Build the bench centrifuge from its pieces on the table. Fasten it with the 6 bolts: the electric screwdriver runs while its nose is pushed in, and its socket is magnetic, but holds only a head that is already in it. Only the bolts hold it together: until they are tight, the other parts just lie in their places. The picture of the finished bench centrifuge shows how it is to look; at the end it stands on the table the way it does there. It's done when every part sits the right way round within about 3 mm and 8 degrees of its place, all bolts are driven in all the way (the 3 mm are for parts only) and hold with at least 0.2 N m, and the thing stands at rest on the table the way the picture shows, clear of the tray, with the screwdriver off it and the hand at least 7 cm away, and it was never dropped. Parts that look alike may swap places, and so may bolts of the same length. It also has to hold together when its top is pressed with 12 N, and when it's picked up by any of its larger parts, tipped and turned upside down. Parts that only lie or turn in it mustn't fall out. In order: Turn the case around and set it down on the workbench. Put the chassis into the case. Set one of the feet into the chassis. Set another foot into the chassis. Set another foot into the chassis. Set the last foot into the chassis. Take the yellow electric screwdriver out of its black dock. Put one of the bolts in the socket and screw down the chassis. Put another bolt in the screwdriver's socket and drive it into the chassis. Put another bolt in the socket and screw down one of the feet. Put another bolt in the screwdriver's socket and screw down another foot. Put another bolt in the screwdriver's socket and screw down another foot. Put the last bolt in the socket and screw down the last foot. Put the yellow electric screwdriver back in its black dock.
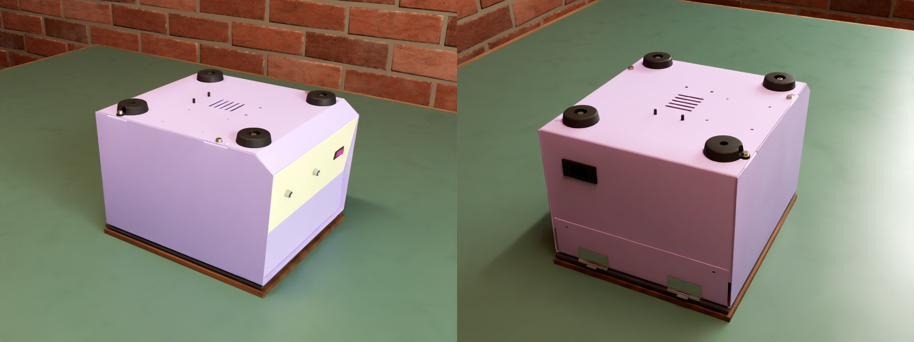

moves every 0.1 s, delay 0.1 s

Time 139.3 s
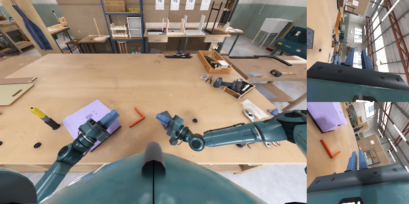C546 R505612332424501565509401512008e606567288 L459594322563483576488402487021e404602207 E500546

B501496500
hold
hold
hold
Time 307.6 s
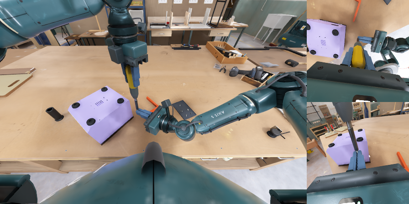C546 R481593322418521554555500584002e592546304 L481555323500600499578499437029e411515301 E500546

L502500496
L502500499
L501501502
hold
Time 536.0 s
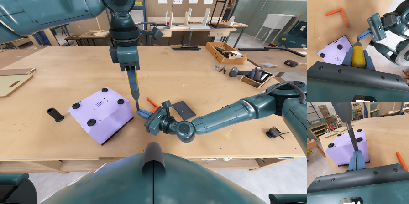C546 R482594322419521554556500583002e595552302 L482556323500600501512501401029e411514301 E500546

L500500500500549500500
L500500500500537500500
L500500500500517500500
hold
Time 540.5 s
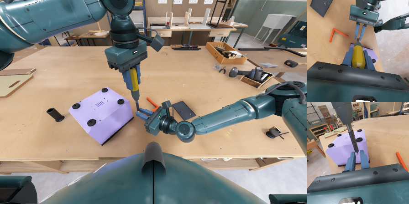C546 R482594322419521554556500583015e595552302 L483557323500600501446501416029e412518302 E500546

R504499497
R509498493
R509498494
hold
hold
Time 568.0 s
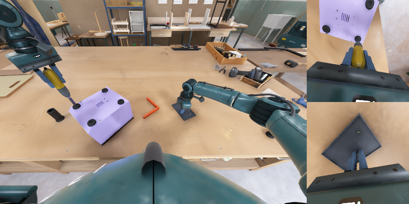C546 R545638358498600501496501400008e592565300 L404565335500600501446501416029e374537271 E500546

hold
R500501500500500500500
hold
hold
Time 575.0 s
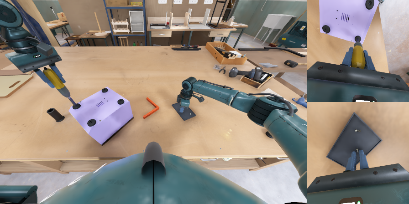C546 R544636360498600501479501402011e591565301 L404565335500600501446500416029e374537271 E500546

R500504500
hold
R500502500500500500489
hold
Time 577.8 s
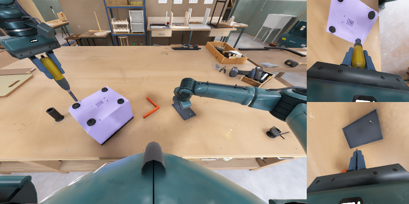C546 R535616355504590543533539414002e600556298 L412554334500600501460500408029e376527273 E500546

R477486490517478493500 L535499493500480499500e507493509
R476487489517478493500 L536499493500479499500
R475487488517478493500 L537498494500479500500
R476487488517478493500 L536497494500479500500
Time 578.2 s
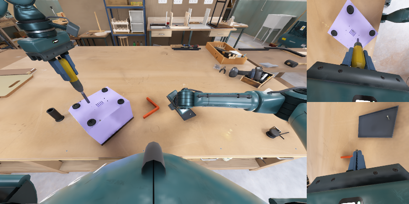C546 R525610350495577564562553442002e600554298 L427554331500600501490501401029e380524277 E500546

R476487488517478492500 L536496493500480500500
R475488487517478492500e498497502 L535497493500480500500e514489513
R474488486517478493500 L535497494500479499500
R474488486517478493500 L535497495500479499500
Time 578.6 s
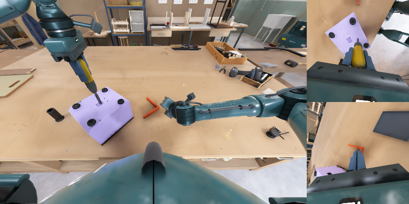C546 R514605344479560577582554480002e600554299 L442553329499600501520501402029e385521283 E500546

R474488485516478493500 L534497495500480500500
R474488484517478493500 L534498495500480500500
R473489483517477493500 L535498494500479500500e520488512
R472491483517477493500 L535498494500479499500
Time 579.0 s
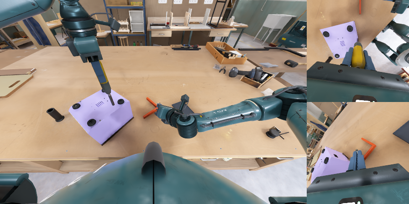C546 R504601337459543580587545521002e599554299 L456552326499600501548501412029e393517289 E500546

R473491483517478493500e495495504 L535497494500479499500
R474491482517478493500 L534498495500481500500
R474491481517478492500 L532498495500484500500
R474493481517478492500 L529498496500489500500
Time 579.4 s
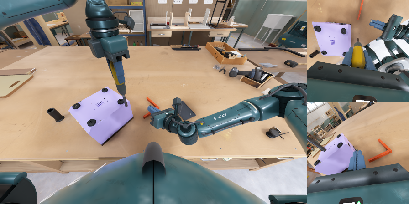C546 R493597330437529572578526558002e597553301 L471552324499600500572501430029e403512295 E500546

R474493482516478493500 L523498496500493500500
R479493485514481494500 L517499497
R485495488510486496500 L511499498
R492497493505493498500 L506499499500500499500
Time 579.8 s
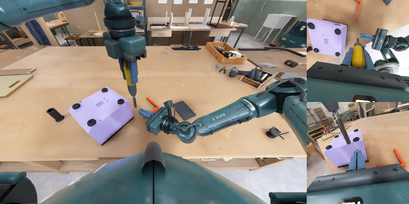C546 R483594322420521556558503581002e594550303 L480551322499600500578501437029e411509298 E500546

R497500498502498499500
hold
hold
hold
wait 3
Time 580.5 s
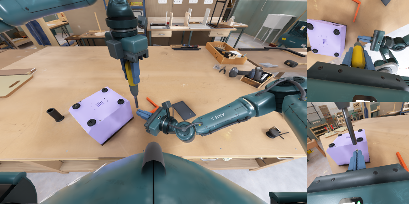C546 R482594322418521554555500583002e594549303 L481551322500600500578500437029e412509299 E500546

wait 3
L500500499
L500501499
L501502500
L501503500
L500504499
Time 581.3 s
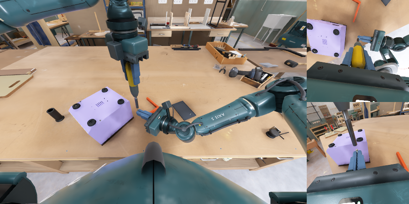C546 R482594322418521554555500583002e594549303 L481552322500600500578500437029e412510299 E500546

L499505499
L499505499e499499499
R500499500 L500504500
L501502500
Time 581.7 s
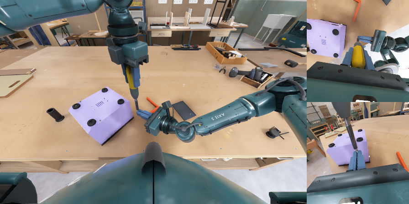C546 R482594322418521554555500583002e594549303 L481555322500600500578501437029e411510299 E500546

L501501500
L501501500
L500501500
L500502500
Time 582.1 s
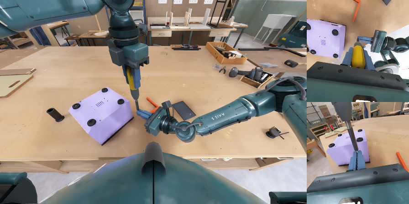C546 R482594322418521554555500583002e594549303 L481556322500600500578501437029e411510299 E500546

L500499500
hold
hold
hold
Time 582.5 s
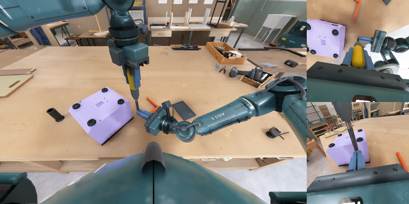C546 R482594322418521554555500583002e594549303 L481556322500600500578501437029e411510299 E500546

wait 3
L500500501
hold
L499500501
L498500500
L499500498
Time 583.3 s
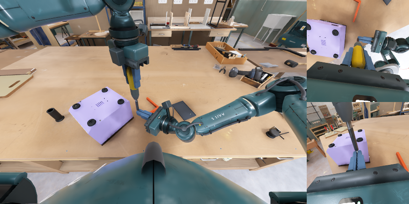C546 R482594322418521554555500583002e594549303 L481556322500600500578500437029e411511299 E500546

L501499497
L503499498
L503499500
L501499502
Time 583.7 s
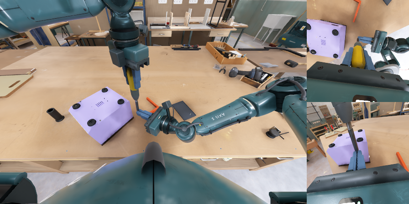C546 R482594321418521554555500583002e594549303 L482556322499600501578502437029e411510299 E500546

L499499504
L498499502
L497499499
L498499496
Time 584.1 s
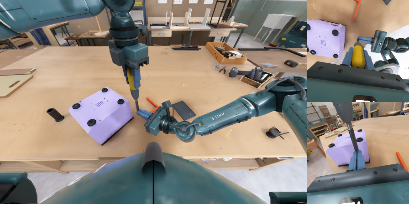C546 R482594322419521554555500583002e594549303 L481556323500600500578500437029e412511299 E500546

L501499496
L502499498
L502499501
L500499502
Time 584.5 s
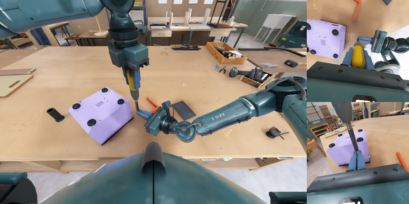C546 R482594321418521554555500583002e594549303 L481556322499600501578501437029e411511299 E500546

hold
hold
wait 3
L501500500
L501500500500505500500
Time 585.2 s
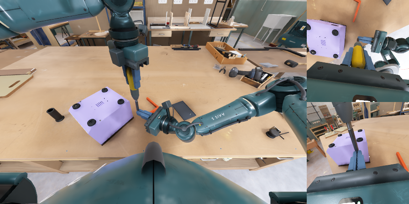C546 R482594322418521554555500583002e594549303 L481556322500600500578501437029e411511299 E500546

L500500499500522500500
L500500499500540500500
L500500500500549500500e500508503
L500500500499550500500
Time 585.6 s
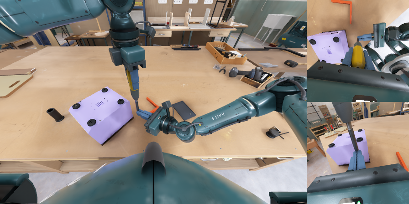C546 R482594322419521554555500583001e594549303 L482556322499600501547501412029e411513300 E500546

L500500500500549500500
L500500499500549500500e500508504
L500500499500550500500
L501500499499546500500
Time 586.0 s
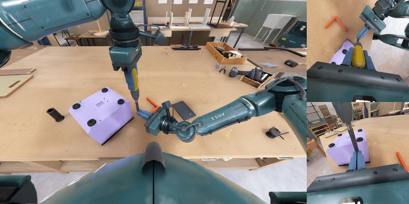C546 R482594321418521554555500583001e594549303 L482557323500600501476501403029e412517302 E500546

L501501500499527500500
L500501500
hold
hold
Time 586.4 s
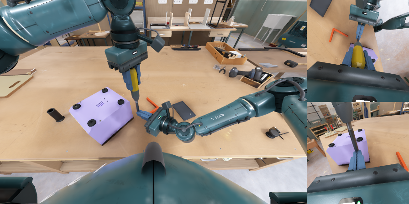C546 R482595321418521554555500583001e594550303 L483557323500600501445500416029e412520303 E500546

hold
hold
hold
hold
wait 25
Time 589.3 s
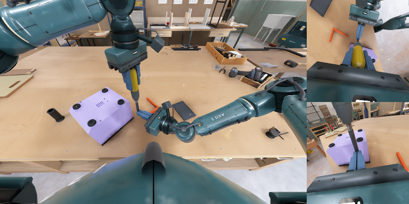C546 R482595321418521554555500583001e594549303 L483557323500600501446501416029e412520303 E500546

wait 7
R500500500500500500514
hold
hold
hold
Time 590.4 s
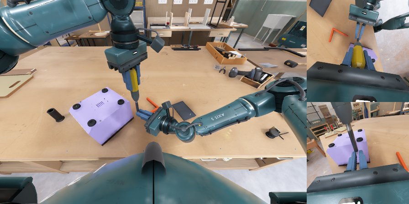C546 R482595322418521554555500583013e594549303 L483557323500600500446500416029e412520303 E500546

hold
R503499497 L500498499
R508499496500501500500 L500496499
R519501502500508500500 L500494500e500492497
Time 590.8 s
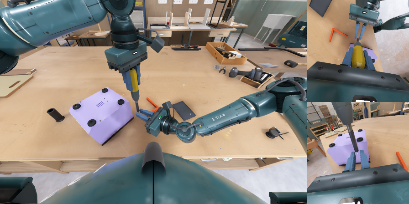C546 R483594321418521554555500583015e594549303 L483557322500600500446500416029e412520303 E500546

R528505509499517501500 L499492500
R535508516497524501500 L493491499e494487492
R539510520496527501500 L486491498
R541512521494529500500 L479494496
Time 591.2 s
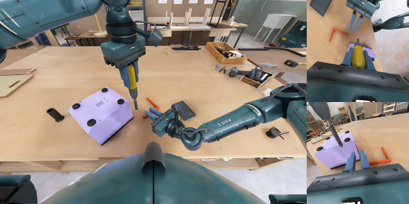C546 R495596326435522573575503566015e598552300 L481554322500600500446500416029e411516301 E500546

R540514520492528499500e498511498 L475497495
R539515519490528498500 L472498494
R539515518488527498504 L470498493e474503484
R538515517485525499500 L471499494
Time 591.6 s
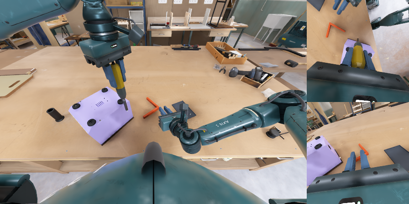C546 R512602334470533589595507530017e599557299 L470552320500600500446500416029e402516296 E500546

R538516516483524499497 L471499495
R538516514481523499500 L471500495
R537516512479521500500 L471500495
R537516512478519501500 L471500495e478503480
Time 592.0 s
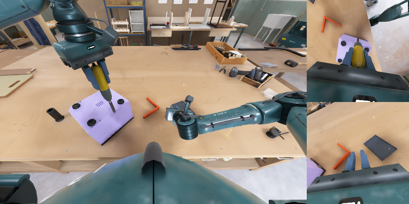C546 R530609342504560580599508489016e601557297 L456553317500600500446500416029e390519287 E500546

R536516511477517502500 L471499495e479497476
R533517509475515504500 L471499494
R531518508474514505500 L472500494
R529519508474512506500 L475500495
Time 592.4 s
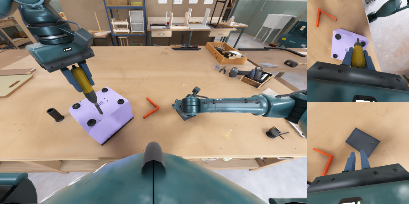C546 R543615345515582556594505467016e605554295 L445553315500600500446500416029e383520280 E500546

R526520507474510508500 L478501496e487504483
R524522505474508511500 L481502496
R521523504475506512500 L485503497
R516520503479505511500 L488504497
